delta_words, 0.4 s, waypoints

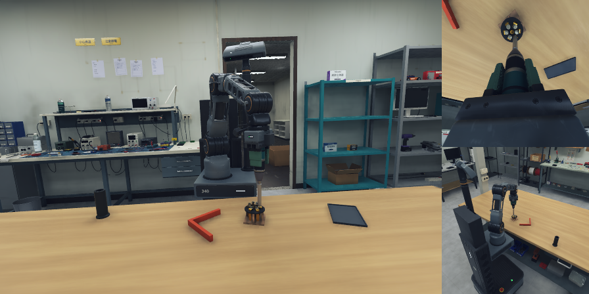R 121 160 693, 1 100 -1, 64 0 77, 36. Base. Camera 369, -1 15 99, 100 4 0

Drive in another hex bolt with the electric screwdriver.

R left 3 down 10 tipright 1 close 36 B500500500
